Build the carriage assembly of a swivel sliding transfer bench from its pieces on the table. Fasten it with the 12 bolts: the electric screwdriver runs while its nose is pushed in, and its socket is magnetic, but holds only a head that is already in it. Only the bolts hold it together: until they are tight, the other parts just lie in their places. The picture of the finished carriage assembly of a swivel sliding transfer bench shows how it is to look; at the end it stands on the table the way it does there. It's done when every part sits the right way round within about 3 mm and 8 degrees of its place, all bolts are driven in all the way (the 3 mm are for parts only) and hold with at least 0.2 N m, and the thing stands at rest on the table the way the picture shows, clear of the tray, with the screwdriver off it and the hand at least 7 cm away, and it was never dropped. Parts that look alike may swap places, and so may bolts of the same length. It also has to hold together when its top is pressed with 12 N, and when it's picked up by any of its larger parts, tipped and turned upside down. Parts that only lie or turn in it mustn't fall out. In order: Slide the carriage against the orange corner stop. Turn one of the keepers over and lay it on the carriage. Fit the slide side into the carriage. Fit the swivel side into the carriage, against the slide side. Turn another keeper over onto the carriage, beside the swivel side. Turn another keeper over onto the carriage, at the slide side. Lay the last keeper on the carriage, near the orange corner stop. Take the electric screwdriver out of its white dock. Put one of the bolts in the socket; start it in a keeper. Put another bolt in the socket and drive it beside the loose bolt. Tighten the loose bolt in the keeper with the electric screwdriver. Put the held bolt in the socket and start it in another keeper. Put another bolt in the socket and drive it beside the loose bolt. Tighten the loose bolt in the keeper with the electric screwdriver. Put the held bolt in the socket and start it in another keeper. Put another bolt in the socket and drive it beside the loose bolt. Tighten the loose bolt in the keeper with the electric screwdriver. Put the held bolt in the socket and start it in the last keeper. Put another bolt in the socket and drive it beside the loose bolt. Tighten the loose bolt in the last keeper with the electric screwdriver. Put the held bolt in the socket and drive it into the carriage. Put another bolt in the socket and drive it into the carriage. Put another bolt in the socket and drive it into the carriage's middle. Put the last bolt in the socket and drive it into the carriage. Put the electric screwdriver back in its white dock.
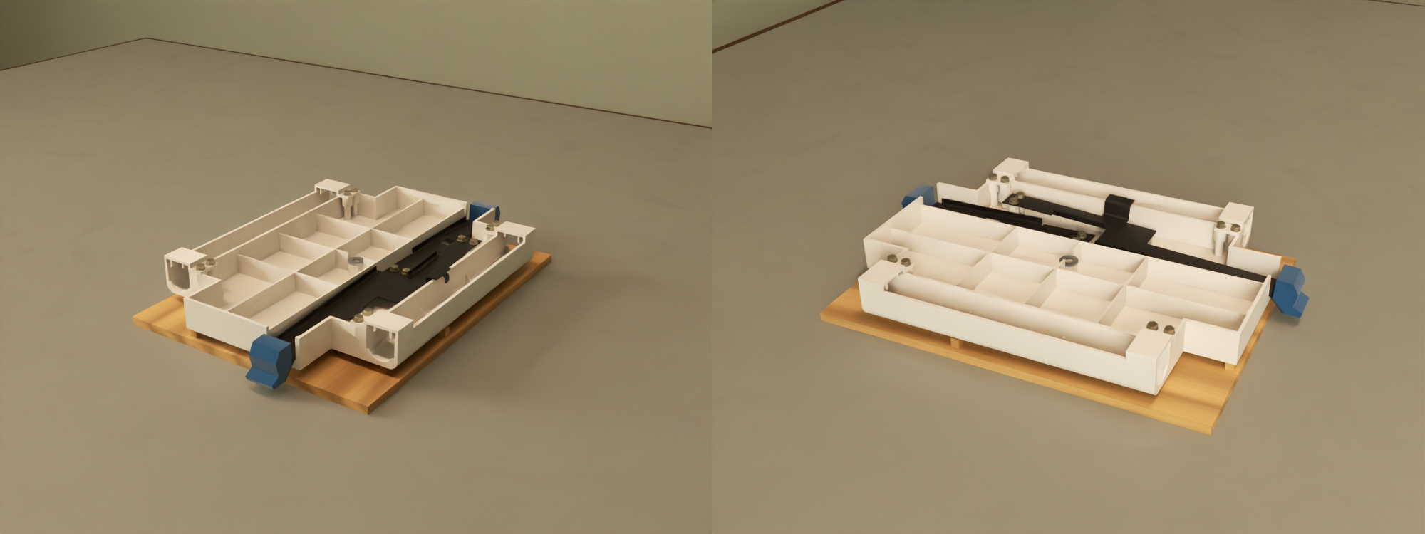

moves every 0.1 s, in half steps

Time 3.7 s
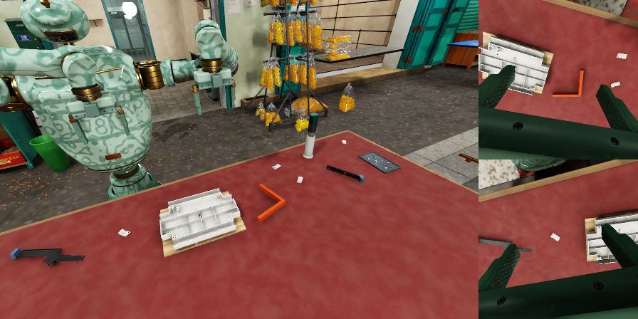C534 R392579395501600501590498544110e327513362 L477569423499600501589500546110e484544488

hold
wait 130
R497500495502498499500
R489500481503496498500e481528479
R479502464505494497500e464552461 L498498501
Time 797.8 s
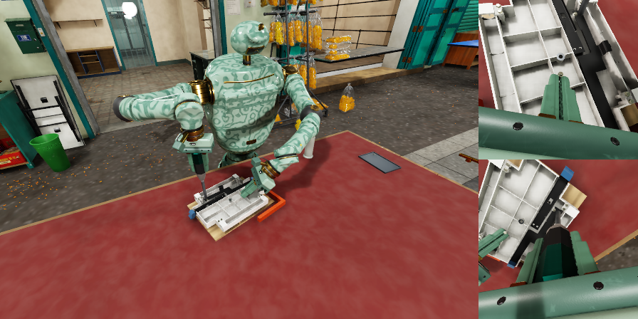C534 R460611394499600500400499507033e397565426 L495642394427567487481498598002e571594462

hold
hold
hold
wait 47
R499504498
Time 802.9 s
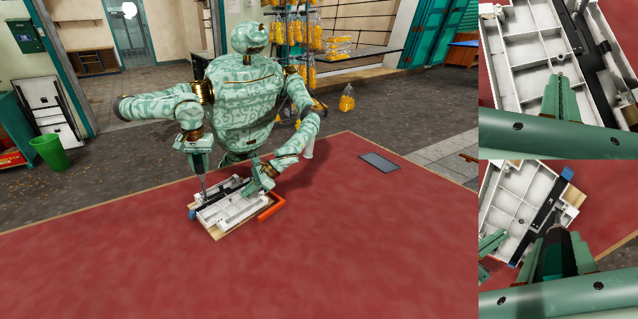C534 R460611394499600500400499507033e397565426 L495642394427567487481498598002e571594462

R499500498
R499490498
R502476499
R509458499499500498500 L502510499
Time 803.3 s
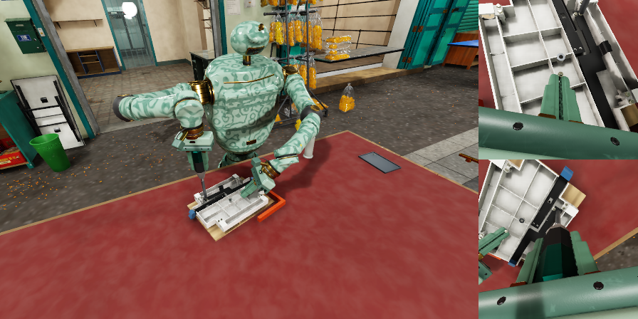C534 R460608394499600501400499507033e398564426 L495642394427567487481498598002e571594462

R519448501500500493500 L503504498
R541452499504500486500 L503488498
R569462500503500477500 L506466499501500497500
R586472501504500470500 L519454501
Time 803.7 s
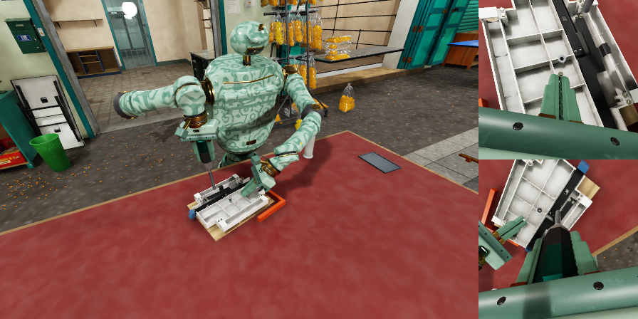C534 R470599394509600502401509507033e402560423 L495638393428568487481498598002e573592462

R594478499505500465500 L537458504501500497500
R597482497507500464500 L561476506501500497500
R600484498507500464500e532508479 L587494507501500495500
R602484501505502465500 L602502508501500495500
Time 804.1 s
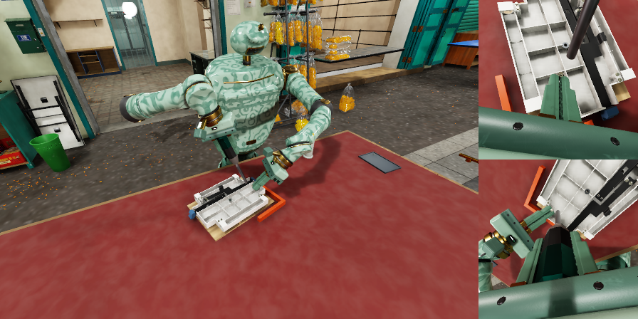C534 R491595393535594508406534508033e409562418 L509633394430571487480498598002e583588464

R599486503503502466500 L601502511501502495500
R587494503504500470500 L599502512500502493500
R568502502503500477500 L596498510502500492500
R545508502501500486500 L578498508e537486516
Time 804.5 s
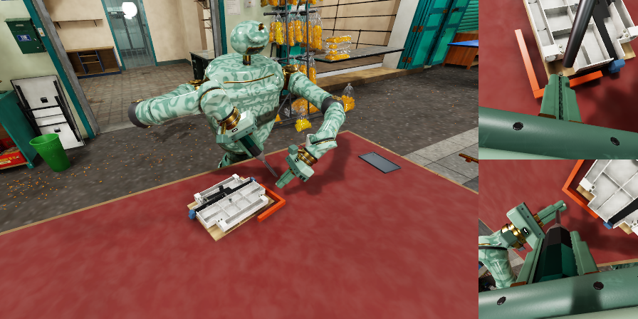C534 R511594394553584510415552510033e416566414 L531633396434574487480499598002e596587469

R523512503 L552498507501502497500
R506510503 L528498505
R502502503 L510498501
L501498502502500499500
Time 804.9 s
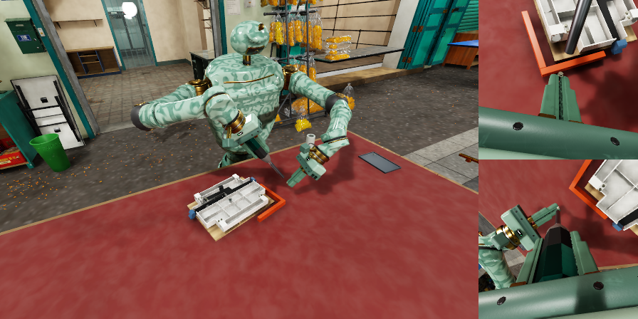C534 R514596394555583510417554510033e418568413 L539633397435575488481499598002e599585471

L498498501
R498498501
hold
hold
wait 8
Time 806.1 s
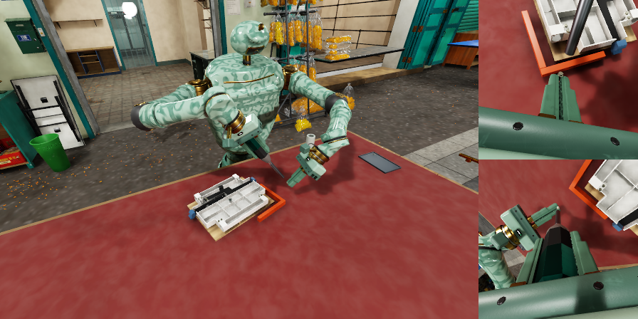C534 R514597394555583510417554510033e418568413 L539633397435575489481498598002e599585471

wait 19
R501500502
R503502501
R508508502
R511516503
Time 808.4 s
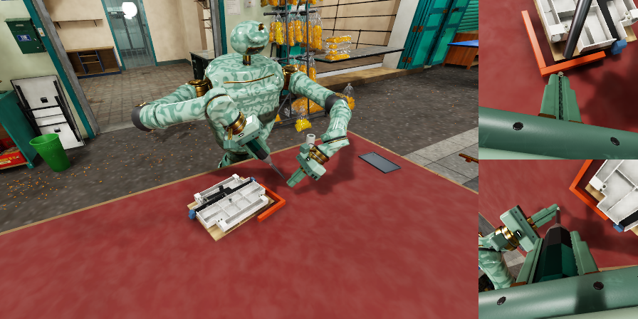C534 R515598394555583510417554510033e419568413 L539633397435575489481498598002e599585471

R514518504
R511516503e505502497
R508512502
R505504501 L501498502
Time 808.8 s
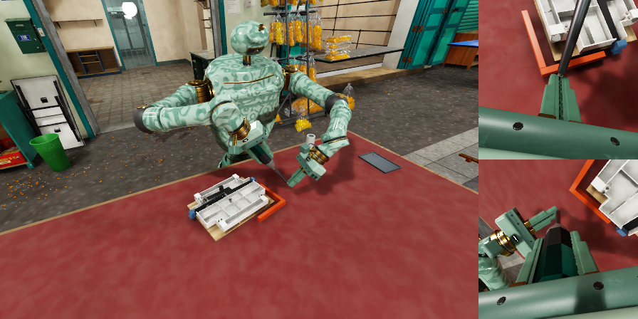C534 R518602394555583510417554510033e420570412 L539633397435575489480498598002e599585471

R502502503
hold
R499500503
hold
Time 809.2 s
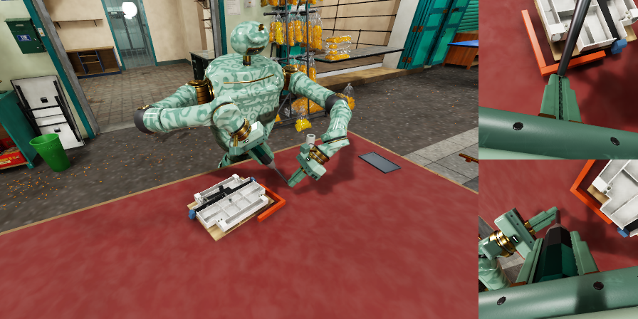C534 R518603395555583510417555510033e420570412 L539633397435575489481498598002e599585471

hold
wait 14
R501498502503504501500
R501500502508512502500
R500500500514518504500
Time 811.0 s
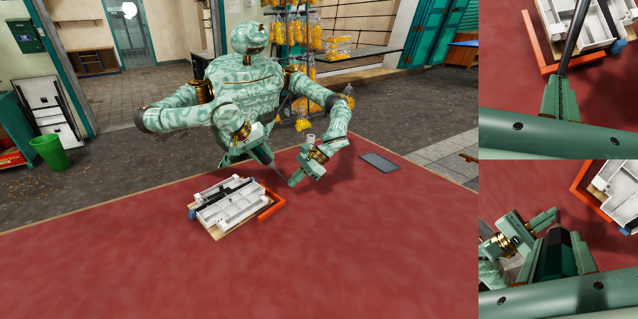C534 R518603395555583510417554515033e420570412 L539633397435576489481498598002e599585471

R498498501516524504500
R499498503518528503500
R501500502518528503500
R501500502519528505500
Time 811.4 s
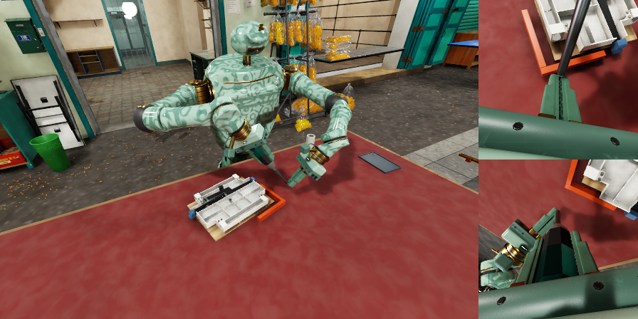C534 R518603395556582510420549535033e420569412 L539633397435575489481498598002e599585471

R500500500519528505500
R498498501519528505500
R498498501518528503500
R501500502518528503500
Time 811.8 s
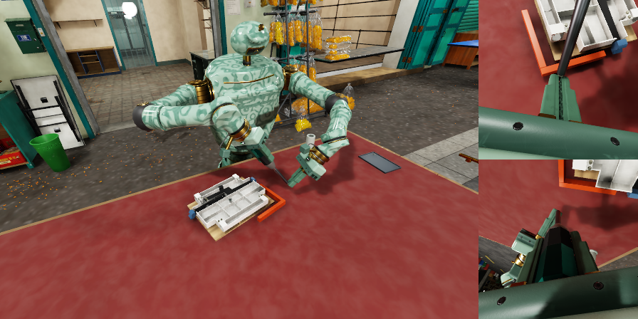C534 R519602394556582511431538561033e420567412 L539633397435575489481498598002e599585470

R501500502519528505500
R500498500519528505500e503484501
R500498500518528503500
R500500500518530503500
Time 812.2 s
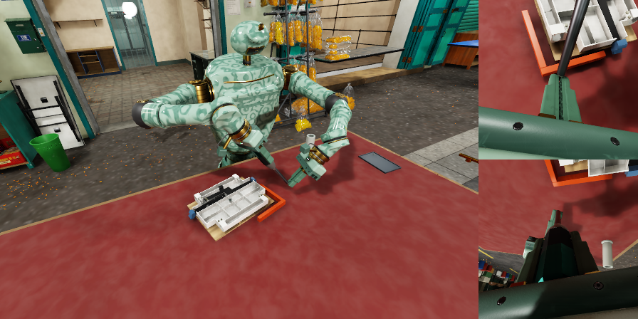C534 R519602394556582512446526580033e420565413 L539633397435575489481498598002e599585471

R500500500519530505500
R500498500519528505500
R498496501516528504500
R498496504515526503500
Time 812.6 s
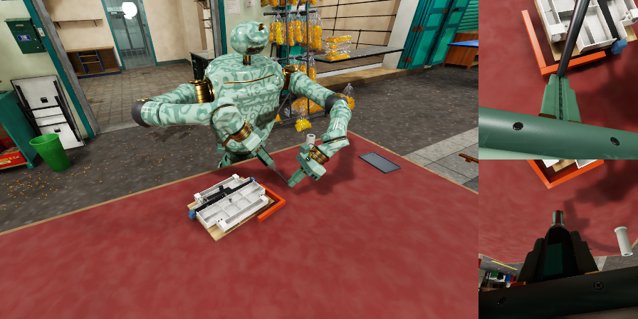C534 R520602394556582512464511593033e420564413 L539633397435575489480498598001e599585471

R498498501511518503500
R498498501506512503500
hold
R498496501
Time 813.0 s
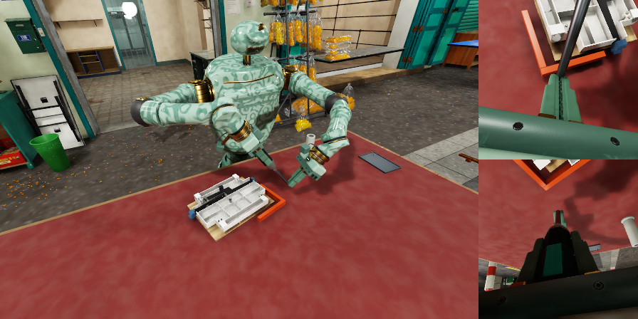C534 R520602394557582512474505596033e419563413 L539633397435575489481498598002e599585471

R498494501
hold
L501498502
hold
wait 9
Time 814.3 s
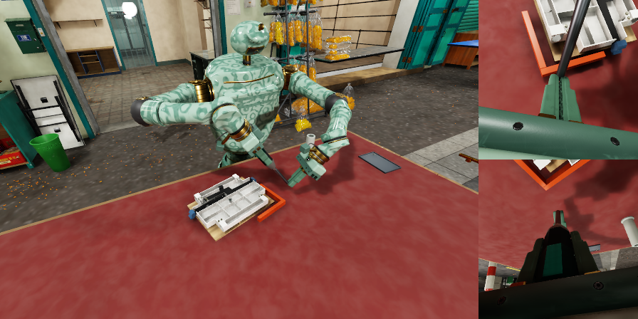C534 R520602394556582512474505596033e419563413 L539633397435575489480498598002e599585471

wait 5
L499500503500500500514
L499500503500500500508
hold
R498494504 L501498502
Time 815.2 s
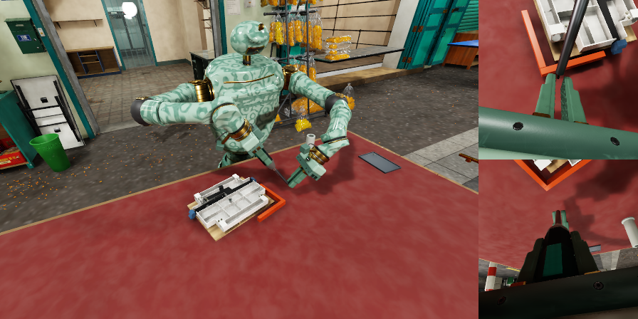C534 R520602394556582511474505596033e419563413 L539633397435575489480498598009e599585471

R497492502 L504500502
R492488502 L512504509495506499500
R488486503501500502500 L525508516488512495500
R480488502500500507500 L539508524481522490500
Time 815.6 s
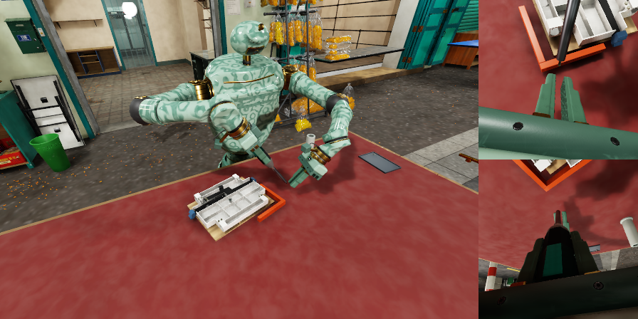C534 R518600394555582511474504596033e418562413 L542634398436576488485502599009e601586473

R470490501498500513500 L550506531474534487500
R459492505497500515500 L560506540470544485500
R448496509496500521500 L566504547467552482500
R443498510496500525500 L572502549466556481500
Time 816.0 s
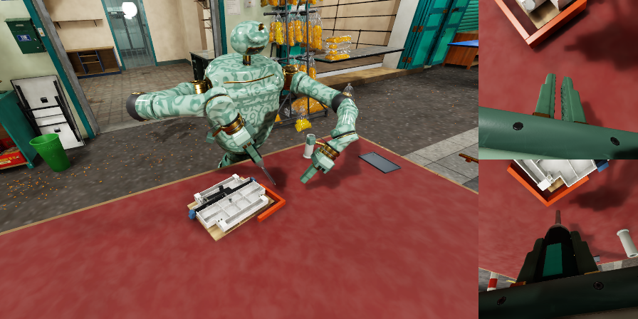C534 R509600395545589509473503596033e415559415 L555636407442581490518525595009e611588480

R442496508496500525500e488472511 L574502548466556481500
R443496505496500525500 L571504547468558481500
R443496505494500526500 L566504547471558482500
R444500507494500526500 L565508545471558482500
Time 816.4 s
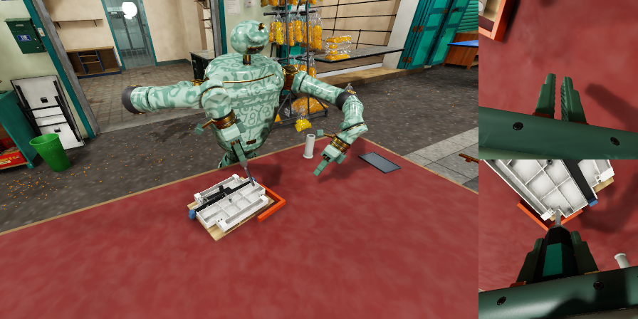C534 R497600396527596506473501596033e413554418 L571637417450586492559541569009e619588491

R444498507496500525500 L570508545471560482500
R446498506496500525500 L573504546474562483500
R450502506496500525500 L570502545477560483500
R458506503498500520500 L570502545477560483500
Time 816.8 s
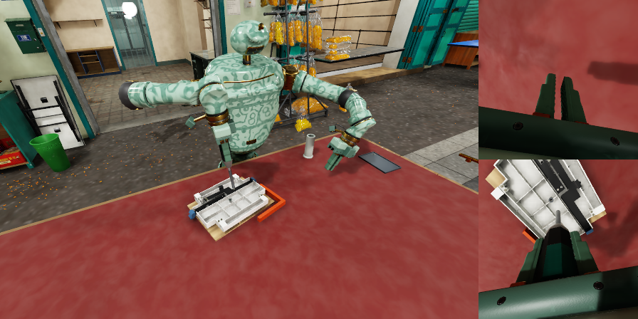C534 R485601397508600503473499596033e411551420 L587638427459591494588541525009e625590501

R467510503497500515500 L571502547478562482500
R479516503499500510500 L569504548481562483500
R490520503500500504500 L569508548481564483500
R497520502 L569508548482564485500
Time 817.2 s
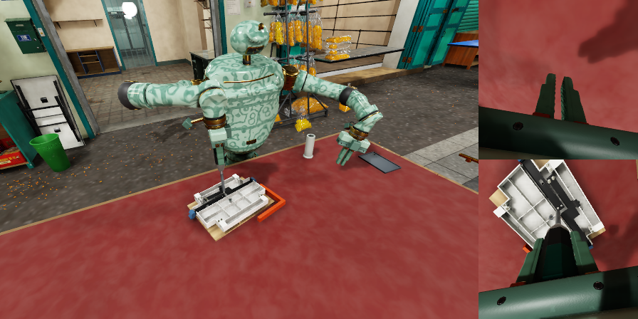C534 R480605397500600502473498596033e410552420 L602640437469595496592529475009e630590511

R498516501 L570506545484564484500
R498512504 L571504547486566483500
R499506503 L570502545487564485500
R501502502 L571504547489566485500
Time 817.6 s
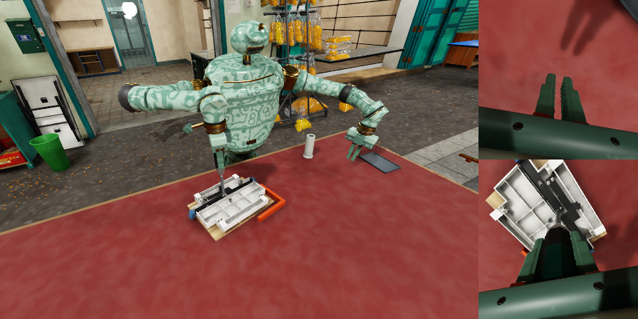C534 R479608397500600502473498596033e409553420 L616641446478598497575515435009e632590521

L572508549491566484500
L573506546492566486500
L572504544494566485500
L571506542495566487500
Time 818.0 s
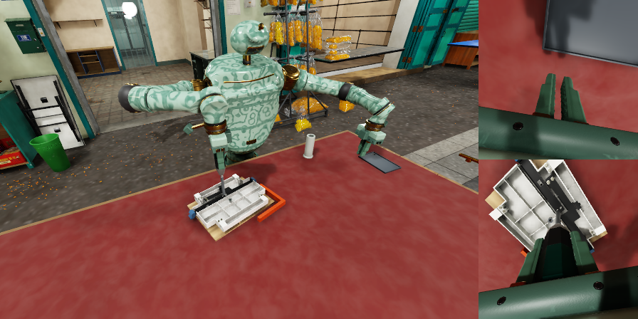C534 R480609397500600502473498596033e409554420 L634642457490599499528502404009e634590530

L571508542496566486500
L565506541497562488500
L559502538498554489500
L544500528499540491500
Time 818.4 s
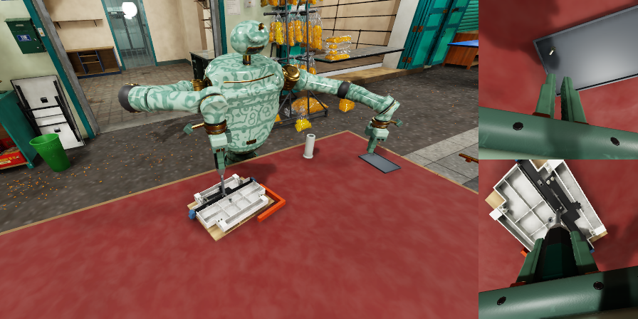C534 R480609397500600502473498596033e409554420 L649644466498600500482499402009e634589537

L527498519501526495500
L513498511501514497500
hold
hold
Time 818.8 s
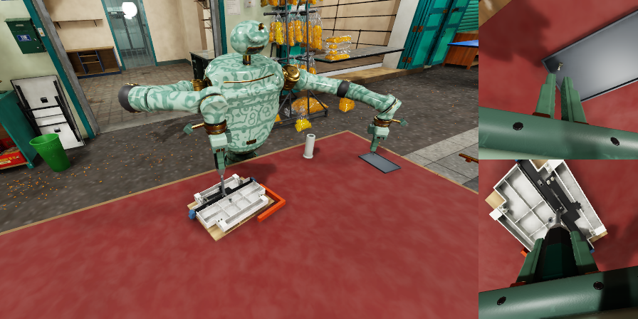C534 R480609397500600502473498596033e409554420 L653644468501600500470500405009e634589538

L500498500500500500500
hold
hold
hold
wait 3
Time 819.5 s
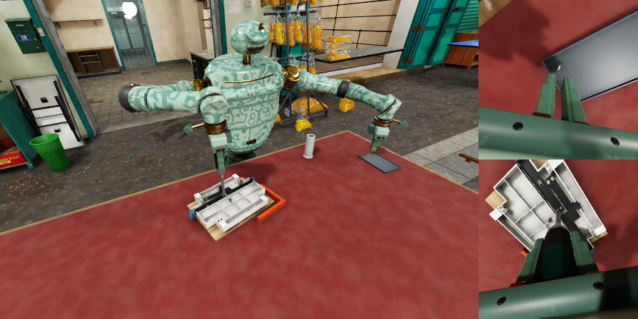C534 R480609397500600502473498596033e409554420 L653644468501600500470500405009e634589538

hold
hold
hold
hold
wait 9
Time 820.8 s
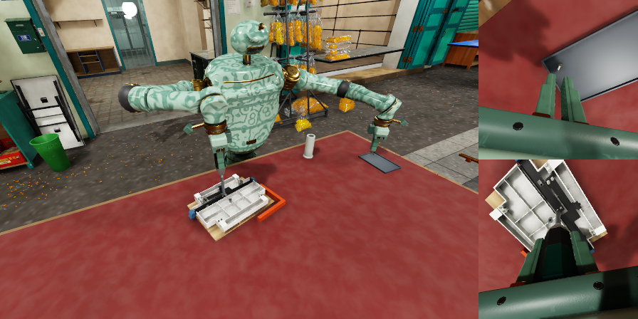C534 R480609397500600502473498596033e409554420 L653644468501600500470500405009e634589538

hold
hold
hold
hold
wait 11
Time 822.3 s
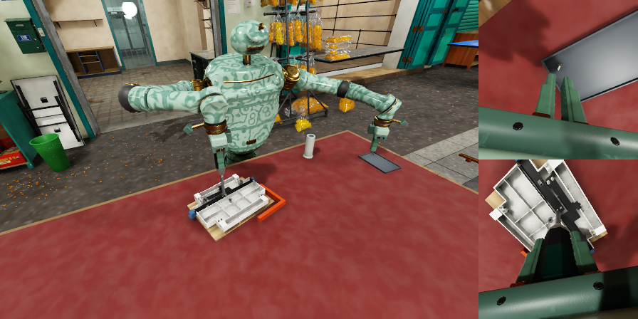C534 R480609397500600502473498596033e409554420 L653644468501600500470500405009e634589538

hold
hold
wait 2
L501502502502502499500
R499500503 L504506500507508496500
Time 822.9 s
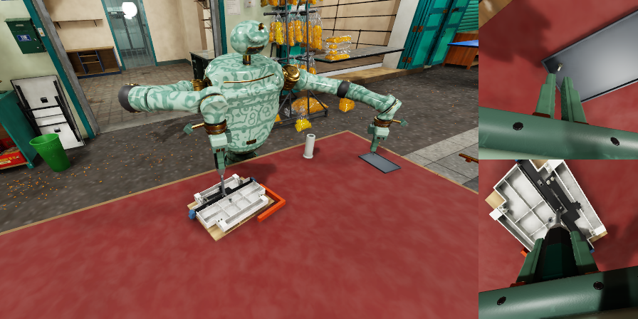C534 R480609397500600502473498596033e409554420 L653644468501600501468502405009e634589538

R499502503 L507510500510512494500
R498502501 L509516499514516492500
R498502501 L510520501514516492500
R500502500 L504518500510510494500
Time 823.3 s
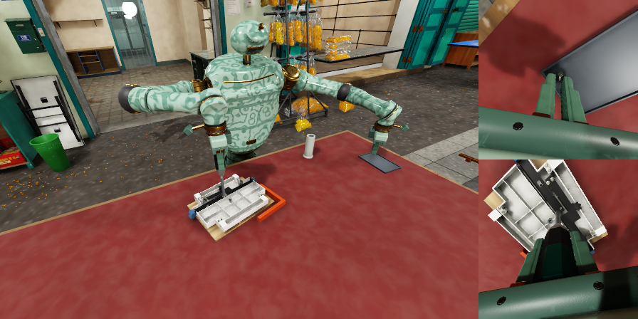C534 R479610397500600502473498596033e409554419 L655648468507599511459513410009e633592533

R500502500 L503512501505504497500
R499500503 L501506502
L498504501
hold
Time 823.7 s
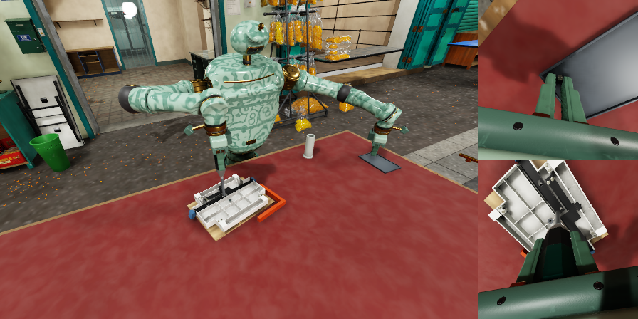C534 R480610397500600502473499596033e409554419 L655650468508599512458514411009e633593531

hold
hold
L501498502
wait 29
R498498501
R498496501
R499496503
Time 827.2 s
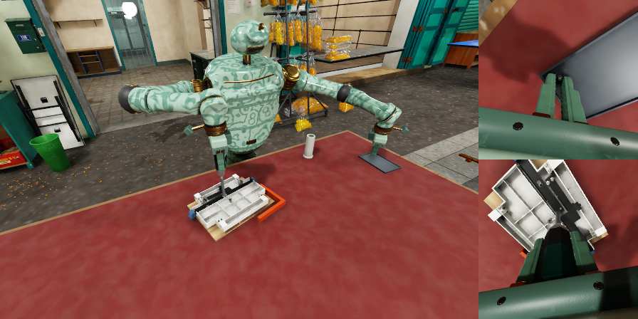C534 R479610397500600502473498596033e409554420 L655650468508599512458514411009e633593531

hold
R499498503
R498500501
hold
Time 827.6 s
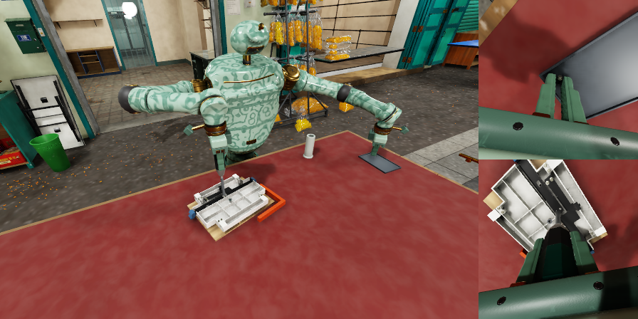C534 R479610398500600502473498596033e409554420 L655650468508599512458514411009e633593531

R499502498
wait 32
R500500500
R500498500
R499496498
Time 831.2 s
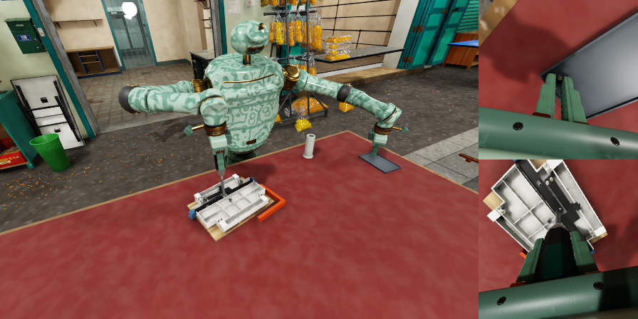C534 R479610397500600502473498596033e409554419 L655650468508599512458514411009e633593531

R501496497
R502498499
R500500500
R500500500
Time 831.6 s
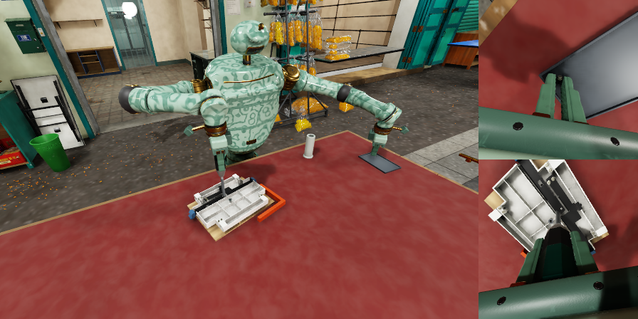C534 R480610397500600502473498596033e409554419 L655650468508599512458514411009e633593531

hold
R499498503
hold
hold
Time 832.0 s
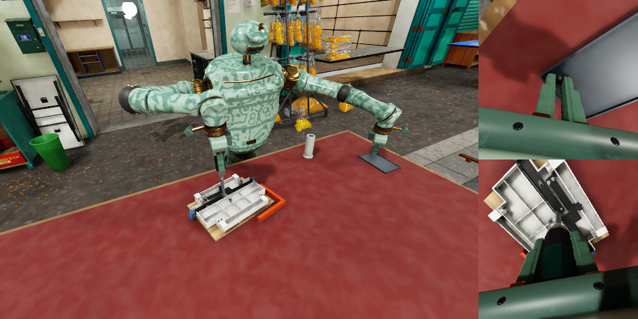C534 R480611397500600502473498596033e409555419 L655650468508599512458514411009e633593531

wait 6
L498500501500500500503
R501498502 L498500501500500500503
L501498502500500500495
R501500502 L501498502
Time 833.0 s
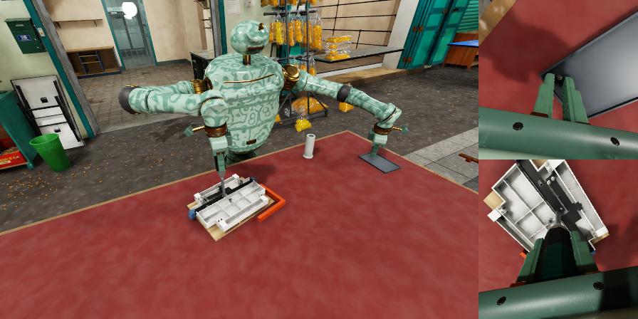C534 R480611397500600502473498596033e410555419 L655650468508599512458514411012e633593531

R501502502
hold
R498498501
L500500500500500500497
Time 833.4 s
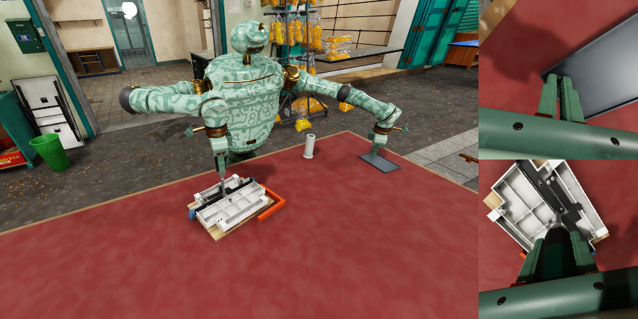C534 R480611397500600502473498596033e410555419 L655650468508599512458514411007e633593531

R497498499
hold
R499498498
R502498499 L498498501500500500507
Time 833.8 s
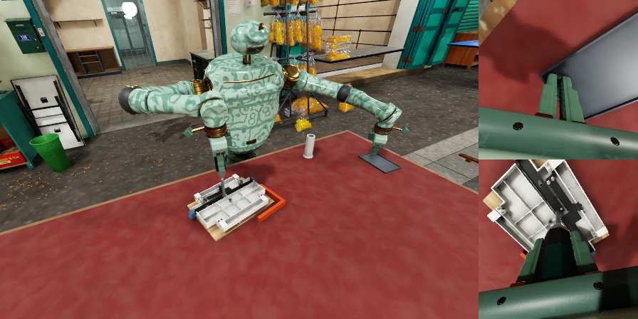C534 R480611397500600503473498596033e409555419 L655650468508599512458514411006e633593531

R503498501
R504498502
R505498504
R502498503
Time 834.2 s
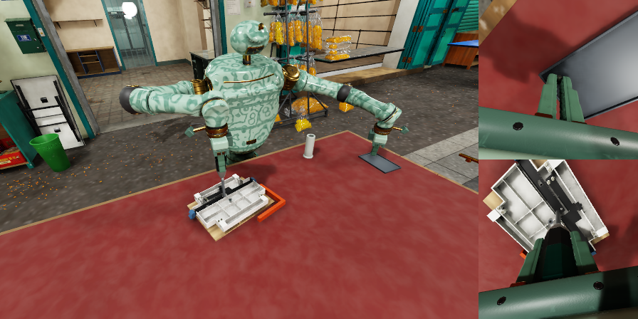C534 R480611397499600502473498596033e410555419 L655650468508599512458514411006e633593531

R499496503
R498496504
R497496502
hold
